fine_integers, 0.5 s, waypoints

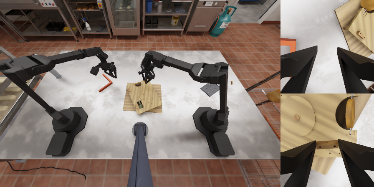R 336 -40 855, -15 5 -99, 91 39 -12, 33. L 365 197 867, -21 -30 -93, -55 -75 36, 30. Head 0 60. Camera -93 0 1412, 50 0 -87, 0 -100 0
33602,-3995,85549,-16563,-24833,578,3338,36482,19691,86734,26466,-8593,-1490,3024,6,10462

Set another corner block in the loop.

35103,-6496,85049,-18047,-27149,2030,2338,38880,22892,89334,28402,-10045,1523,3024,6,10462
